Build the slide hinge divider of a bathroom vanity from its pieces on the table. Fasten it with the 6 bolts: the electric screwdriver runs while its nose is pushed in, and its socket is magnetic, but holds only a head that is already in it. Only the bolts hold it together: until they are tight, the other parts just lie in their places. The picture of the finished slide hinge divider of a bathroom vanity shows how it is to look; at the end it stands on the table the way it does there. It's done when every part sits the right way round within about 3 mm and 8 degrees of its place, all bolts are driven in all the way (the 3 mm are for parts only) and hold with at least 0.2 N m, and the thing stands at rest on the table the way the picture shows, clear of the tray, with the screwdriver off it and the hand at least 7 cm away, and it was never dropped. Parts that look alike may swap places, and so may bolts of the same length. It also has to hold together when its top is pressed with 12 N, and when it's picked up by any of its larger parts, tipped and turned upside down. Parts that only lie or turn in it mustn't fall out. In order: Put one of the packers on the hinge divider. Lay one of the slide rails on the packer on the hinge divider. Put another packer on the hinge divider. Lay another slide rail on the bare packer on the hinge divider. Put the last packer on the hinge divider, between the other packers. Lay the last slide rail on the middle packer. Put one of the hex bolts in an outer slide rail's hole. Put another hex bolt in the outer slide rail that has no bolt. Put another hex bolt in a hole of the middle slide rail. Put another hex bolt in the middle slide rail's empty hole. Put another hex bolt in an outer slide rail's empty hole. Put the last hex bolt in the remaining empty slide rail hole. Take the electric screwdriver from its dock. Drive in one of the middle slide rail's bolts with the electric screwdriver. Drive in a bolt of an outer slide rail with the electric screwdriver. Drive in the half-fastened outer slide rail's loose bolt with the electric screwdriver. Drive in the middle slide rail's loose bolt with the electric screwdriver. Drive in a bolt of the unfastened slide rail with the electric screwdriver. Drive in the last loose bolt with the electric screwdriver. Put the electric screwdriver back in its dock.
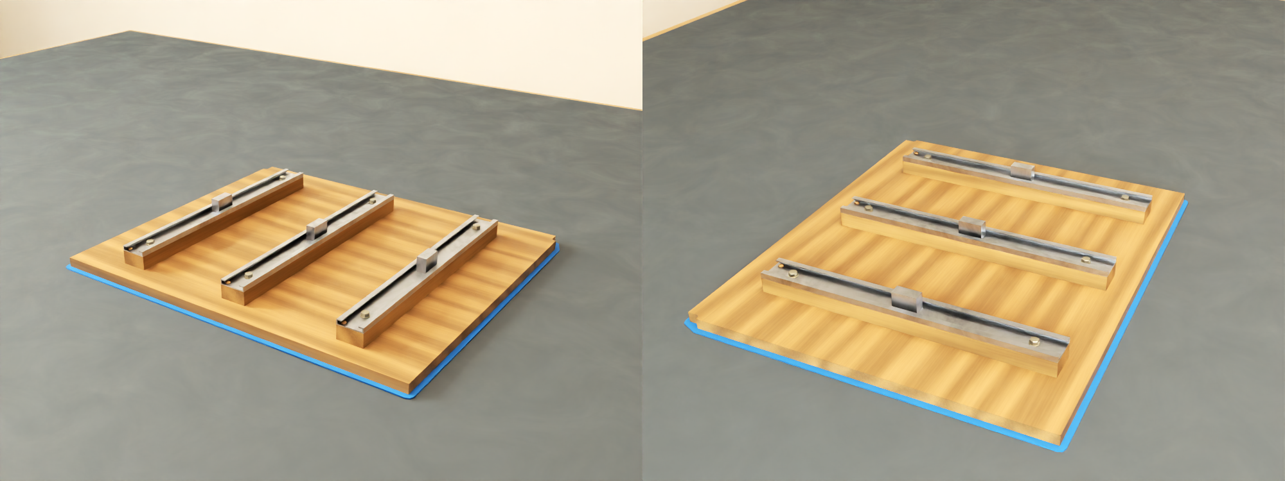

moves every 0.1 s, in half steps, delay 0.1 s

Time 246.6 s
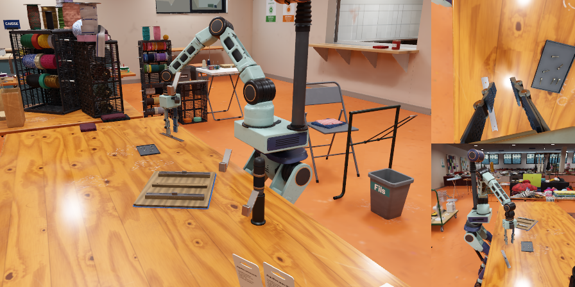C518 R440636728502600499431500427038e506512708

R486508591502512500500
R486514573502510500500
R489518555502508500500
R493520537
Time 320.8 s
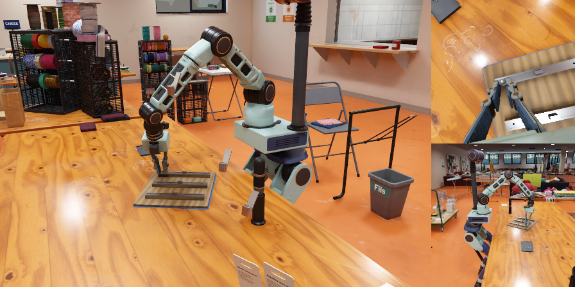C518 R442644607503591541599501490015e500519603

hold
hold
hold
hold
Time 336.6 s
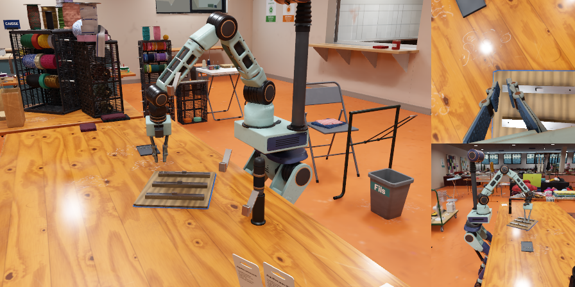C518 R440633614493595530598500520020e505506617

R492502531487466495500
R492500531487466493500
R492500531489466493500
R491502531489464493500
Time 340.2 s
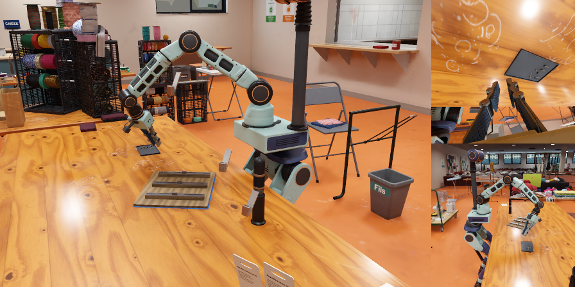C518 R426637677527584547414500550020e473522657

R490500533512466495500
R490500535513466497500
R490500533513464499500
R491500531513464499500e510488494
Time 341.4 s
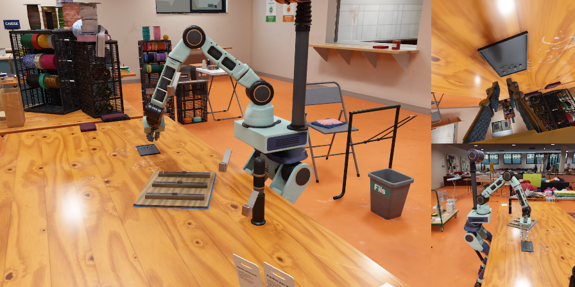C518 R420638699479565573404500473020e477517650

R493516519507476504500
R497520514505482503500
R498522508504490501500
R497520505502494500500
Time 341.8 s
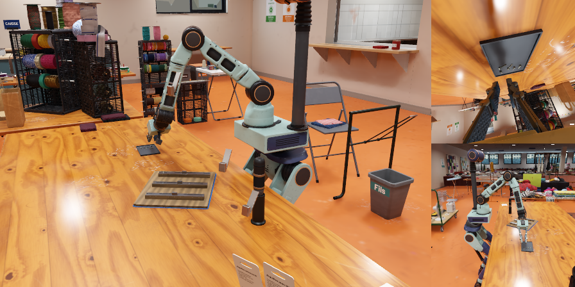C518 R419641704464560572410500456020e476518648

R497516503
R500510502
hold
hold
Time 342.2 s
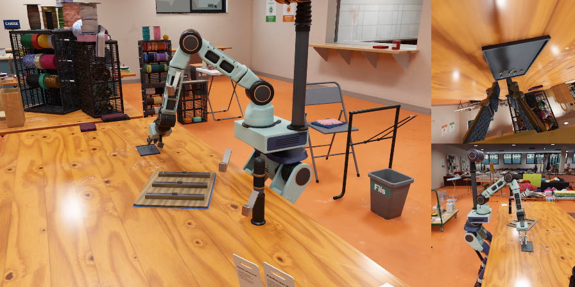C518 R418644704462559571412500453020e474521648

hold
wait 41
R500500500500500500490
hold
R497502503
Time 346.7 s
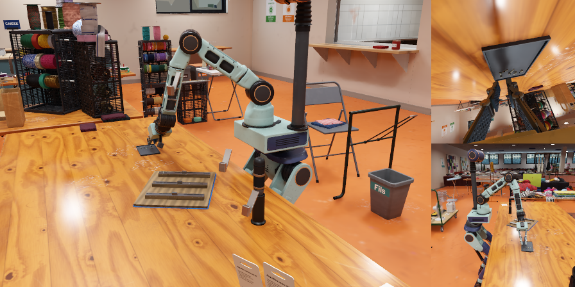C518 R418644704462559571412500453012e474521648

R496508509
R494512515
R492514515
R493514513
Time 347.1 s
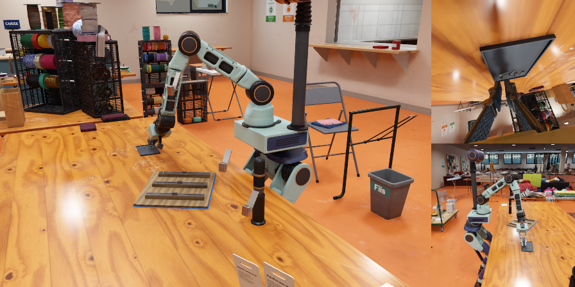C518 R417646707462559571412500453010e473523649

R496514509
R499510504500500502500
R500506500
R500504500
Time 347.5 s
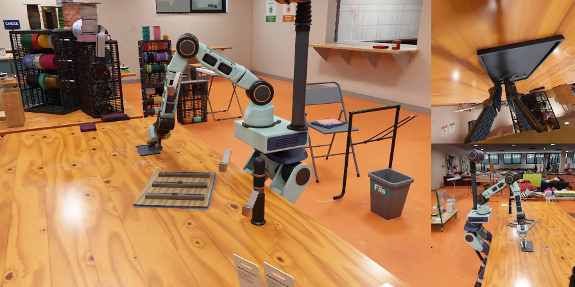C518 R417649708462559571411499454010e471525650

hold
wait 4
R500502500500500500496
hold
hold
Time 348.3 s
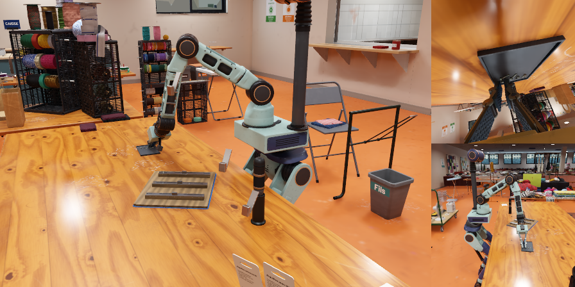C518 R417649708462559572411499454007e471526650

hold
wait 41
R498498500e502498509
R498492500
R500480498
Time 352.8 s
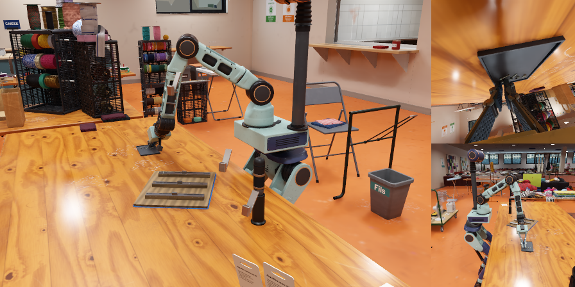C518 R416649708462559572411499453006e471526650

R504470493498500500500
R510464484497502497500
R517464473493504496500
R521468456487506493500
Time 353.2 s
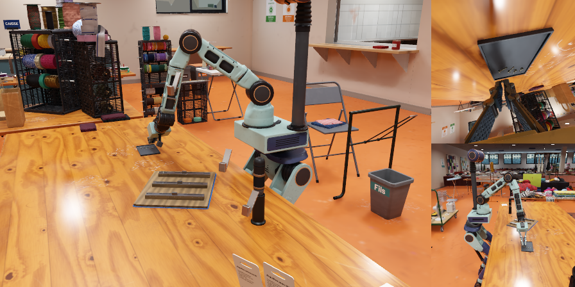C518 R417643706463560571411499454006e475520650

R529476441483506492500
R534486426482508491500
R538492412478510489500
R542496405474512488500
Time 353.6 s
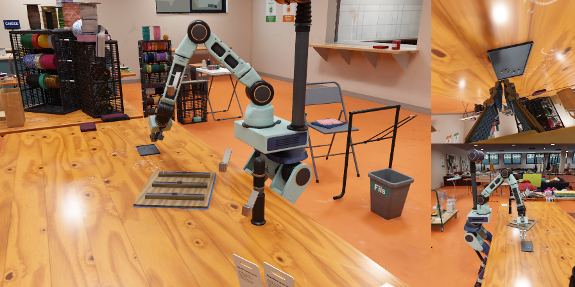C518 R423638694469569565409499458006e483511649

R544496402474512490500
R546498402474512490500
R549498401472512489500
R549500401472512489500e521482515
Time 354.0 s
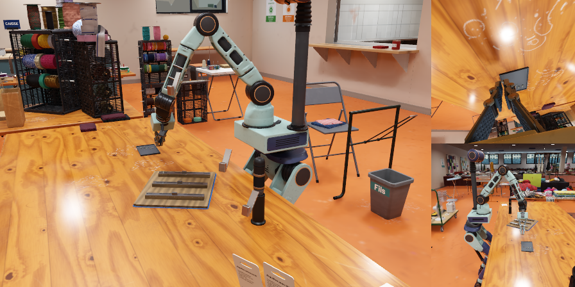C518 R433637673479582553406498466006e491504649

R548500403472512489500
R546500402471512491500
R545498400471512491500
R543498397471512491500
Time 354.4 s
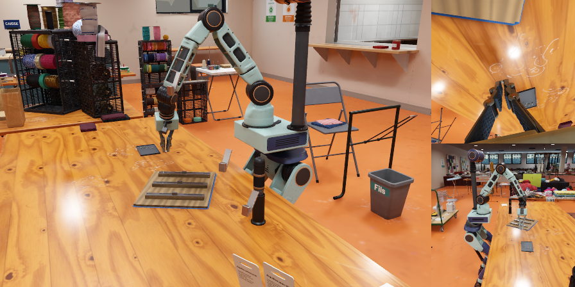C518 R443636651489593536403498474006e496501651

R543498397471512493500
R545500398471512493500
R545500400471512493500
R542500401470512495500
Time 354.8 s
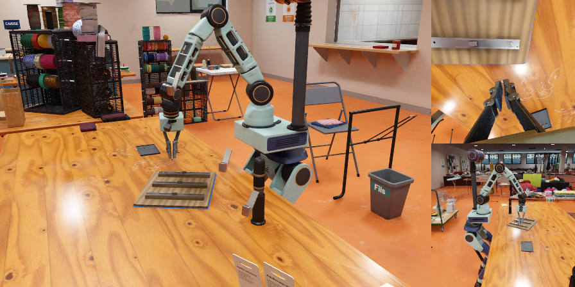C518 R453635629496598517402499483006e499499651

R544498402470512495500
R544496402470510495500
R544494402470510497500
R544494402470512497500
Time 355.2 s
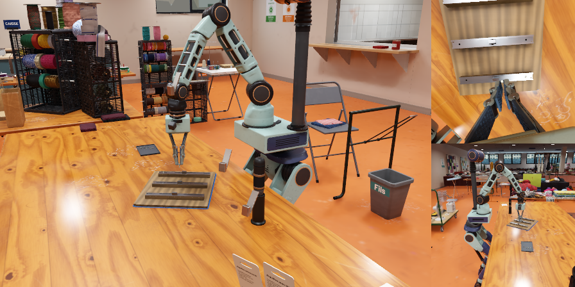C518 R462635607499600496400499491006e500498651

R542496401470512497500
R543496397469512499500
R545494398469512499500
R543496406471512499500
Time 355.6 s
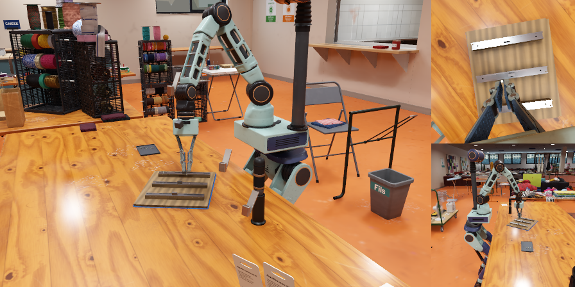C518 R471634586498597475400498500006e501497649

R538500412473510500500
R534504426477508501500
R529510441482506500500
R520516460486504499500
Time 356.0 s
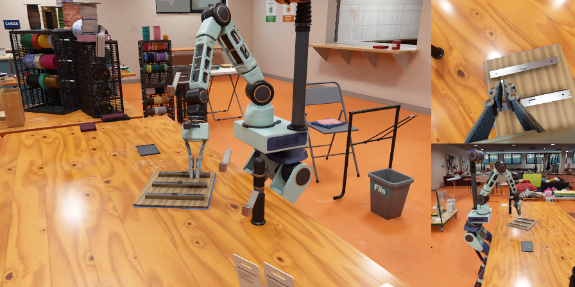C518 R480633567495591458400498507006e500498644

R512522476492504500500
R507524487496502501500
R503524495
R498518500
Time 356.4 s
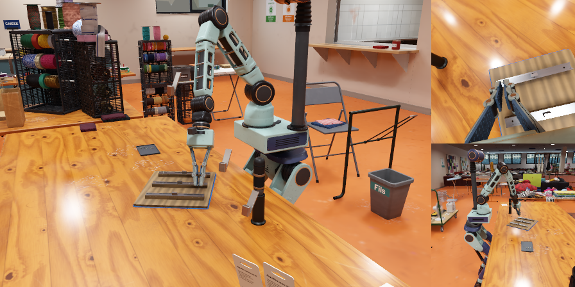C518 R483637561494587452401499510006e497501639

R498512500
R500508500
hold
hold
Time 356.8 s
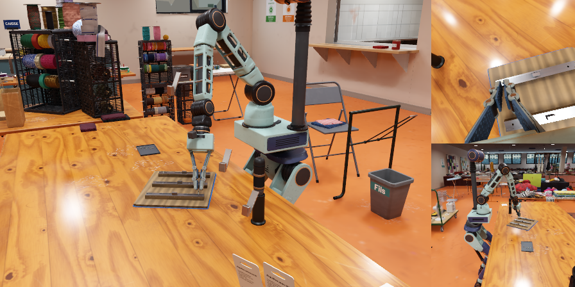C518 R483641560494587452401499510006e495503637

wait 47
R500502500
R502504500
R501506502
R501508502
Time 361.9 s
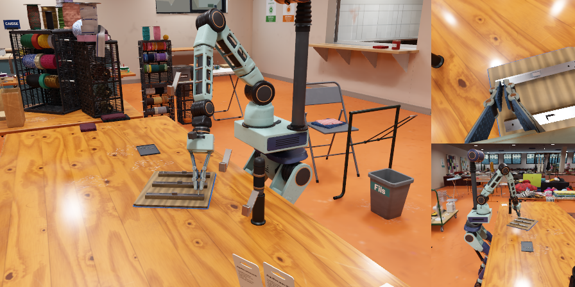C518 R483641561494587452400499510006e495504637

R500510500
R500510500
R500508500
hold
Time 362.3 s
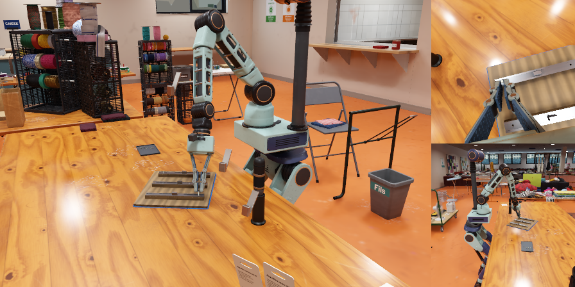C518 R483643561494587452401499510006e494505636

R500502500
hold
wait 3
R500500500500500500509
hold
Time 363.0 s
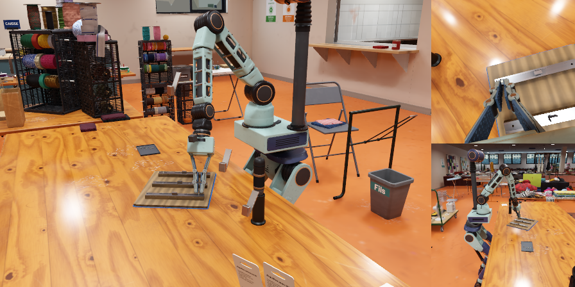C518 R483644561494587452401499510006e493505636

hold
hold
hold
hold
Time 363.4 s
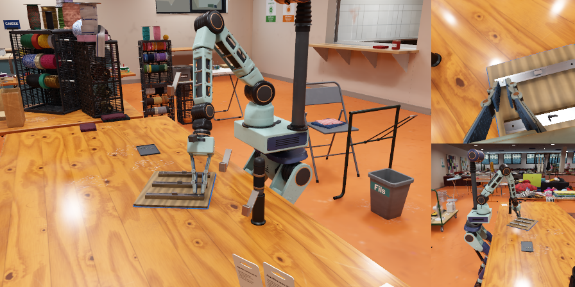C518 R483644561494587452400499510015e493505636

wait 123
R500496500500500500504
R500490500
R500480502
R500468502500502500500
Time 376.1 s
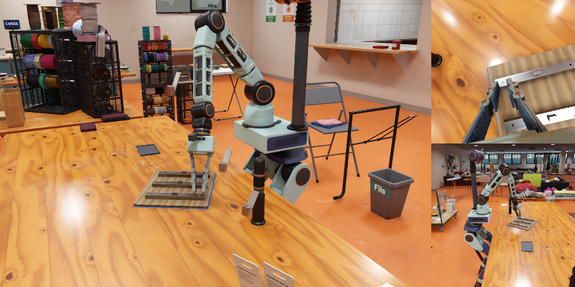C518 R483642561494587452401499510019e494504636

R494458507502506499500
R489454512504510499500
R479456520506518499500
R473460524509522498500
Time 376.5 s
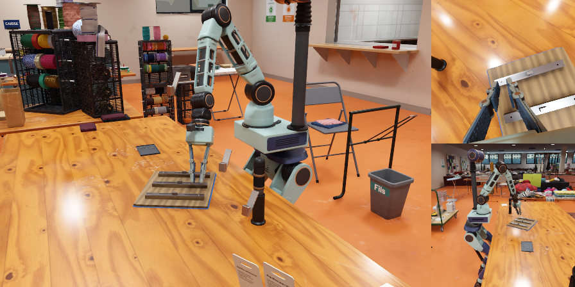C518 R481633563491588454401499516019e501499641

R466462529511526497500
R460466536513532497500
R460468538514534495500
R460468540514536495500
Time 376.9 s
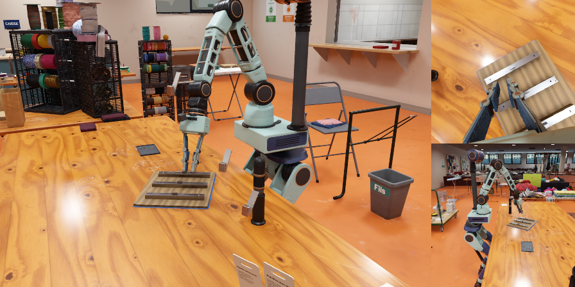C518 R474625570485592464407499537019e512493642

R457470541512536493500
R458470537512534493500
R458470539512534493500
R460472540512536493500
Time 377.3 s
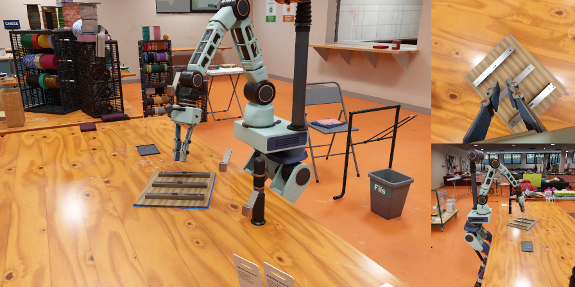C518 R464618578483596477420500560019e519491641

R460470538513536491500
R460470538511534490500
R460470538511534490500
R458470537509534490500
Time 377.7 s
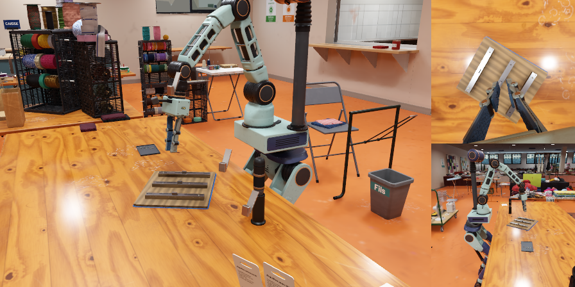C518 R456612587485598489438499579019e519491641

R459470535507534487500
R460470538507536487500
R460468540507536487500
R460468540505534487500
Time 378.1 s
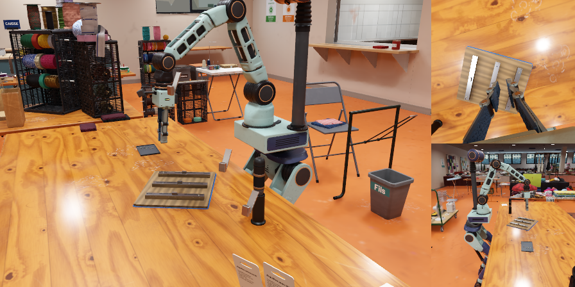C518 R447605595493600498462499592019e515492640

R460466540505534487500
R460466540503534486500
R458468537503534486500
R458472537501534486500
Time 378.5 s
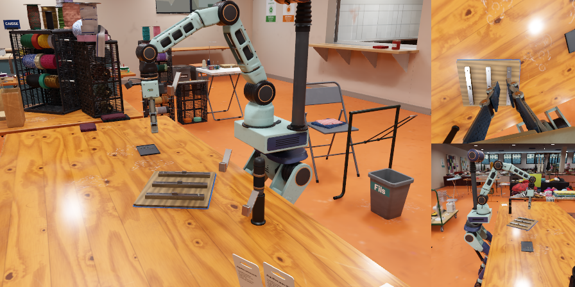C518 R438597604503600501487499599019e509495640

R460472538501536486500
R461470540499536487500
R462472538499534487500
R463476541497534487500
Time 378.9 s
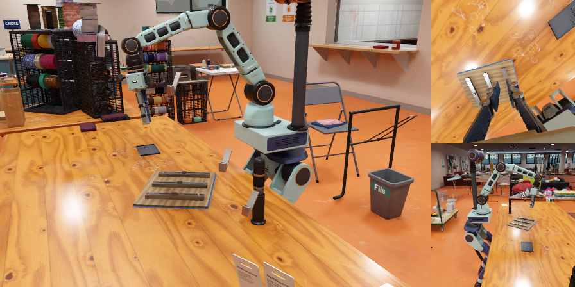C518 R429591612514599499513499599019e500499641

R467482541497534487500
R469488544497536487500
R475496543495536486500
R481502545493534486500
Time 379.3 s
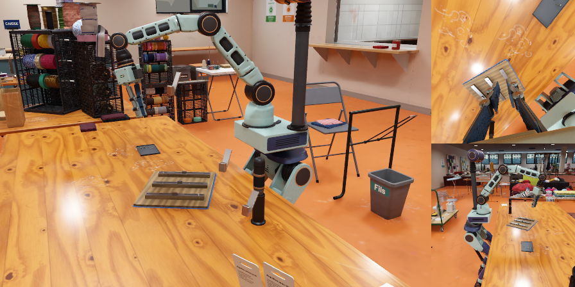C518 R422587621522597492539499592019e492504644

R486510548493534488500
R492518550492534490500
R497526553492534490500
R499530555492536490500
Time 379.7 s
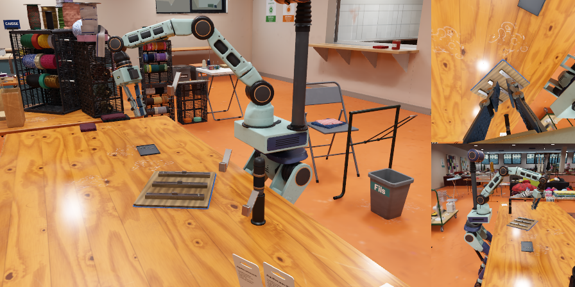C518 R419590632527594479561499579019e486508650

R503534556490536489500
R503536556488534491500
R502538558490534491500
R504536559490536491500
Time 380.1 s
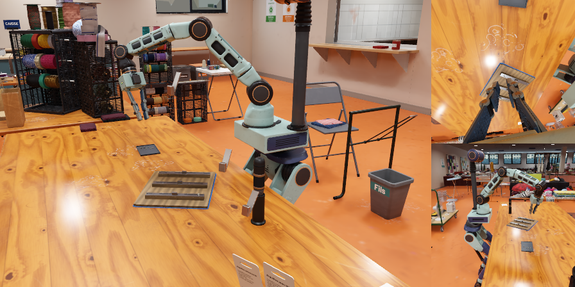C518 R420597644527590465580500560019e484509658

R505536557487536493500
R501534556487534495500e496508549
R499536555489534495500
R499534553489534495500
